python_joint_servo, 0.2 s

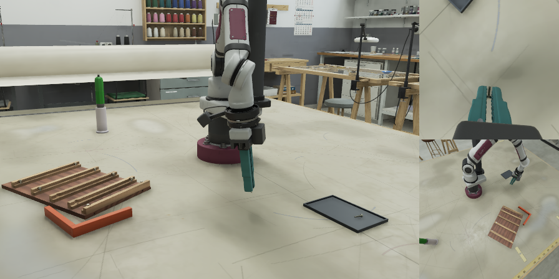R joints -65 40 100 -3 53 -91, 140 374 62, -15 -2 -99, 71 70 -12, 6. Camera 574 1058 379, -43 -87 -26, -90 44 0
arm.servo_j([-1.131, 0.705, 1.749, -0.058, 0.916, -1.587])
arm.gripper.move(0.006)

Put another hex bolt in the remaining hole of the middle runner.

arm.servo_j([-1.073, 0.731, 1.699, -0.268, 1.004, -1.498])
arm.gripper.move(0.000)
